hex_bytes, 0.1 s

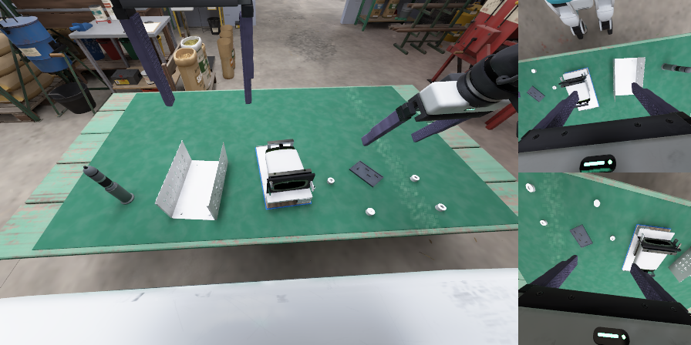R 339 304 327, -5 94 35, -99 -1 -11, 128. L -89 168 288, 0 100 0, -100 0 -5, 128. Base. Camera 602, 0 81 58, 100 0 0

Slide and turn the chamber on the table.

7F18208038017F17F1000800800800800800800000800800800
